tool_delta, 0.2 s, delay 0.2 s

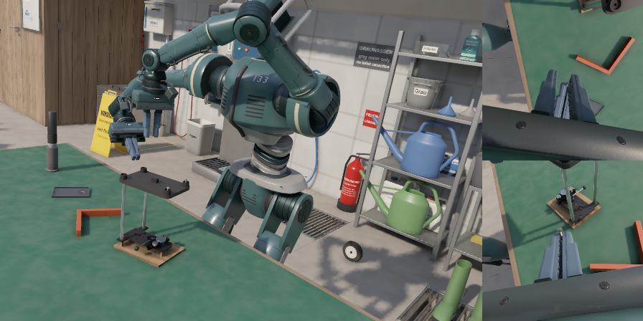R -274 399 1195, 45 52 -72, -85 0 -52, 2. L -223 312 1155, 0 100 -1, -85 0 -53, 16. Base. Camera 1348, 4 30 95, 99 -13 0

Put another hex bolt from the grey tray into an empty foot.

R546481516501549499503 L500500500 B500500500
